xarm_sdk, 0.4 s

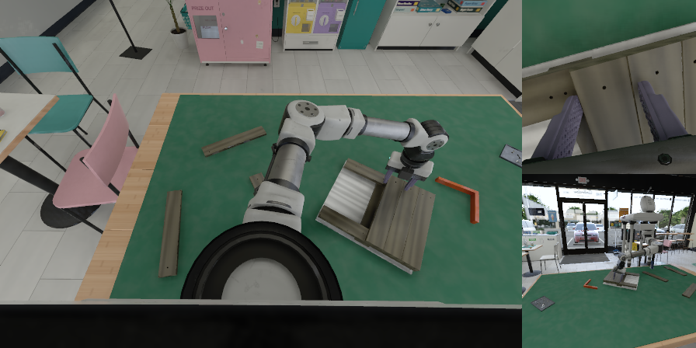R 598 -477 53, -8 -15 -99, -53 -83 17, 56. Base. Camera 239 1 674, 53 0 -85, 1 -100 0
arm.set_servo_cartesian([597.6, -477.2, 53.3, 170.2, -0.5, -32.5])
arm.set_gripper_position(434)
base.move(0.0, 0.0, 0.0)

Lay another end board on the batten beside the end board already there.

arm.set_servo_cartesian([598.6, -475.1, 53.3, 170.1, -0.5, -32.4])
arm.set_gripper_position(432)
base.move(0.0, -0.2, 0.0)
